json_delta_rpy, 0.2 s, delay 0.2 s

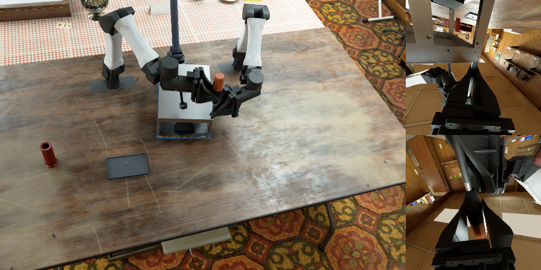R 443 29 1006, 31 95 -1, -95 31 -2, 36. L 444 30 901, 22 -97 -10, 98 22 1, 9. Camera 1401 -410 2071, -58 25 -78, 29 95 9

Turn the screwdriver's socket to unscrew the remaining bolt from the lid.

{"right": {"position": {"x": -0.4, "y": 0.2, "z": 0.0}, "grip": 0.35}, "left": {"position": {"x": -0.5, "y": -0.1, "z": 0.1}, "rotation": {"roll": -0.1, "pitch": 0.2, "yaw": 8.0}, "grip": 0.00}}
